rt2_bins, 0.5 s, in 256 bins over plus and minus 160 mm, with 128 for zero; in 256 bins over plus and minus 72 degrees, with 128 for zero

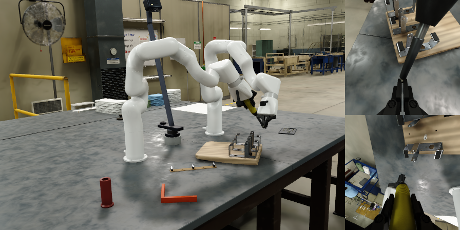R 434 153 260, 14 61 -78, -91 -23 -34, 33. L 453 286 128, 10 -54 -83, -98 -18 -1, 3. Camera 1361 -1286 538, -71 68 -19, 69 72 -4

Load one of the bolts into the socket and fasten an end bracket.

0 128 128 128 128 128 128 255 127 129 128 126 121 122 255
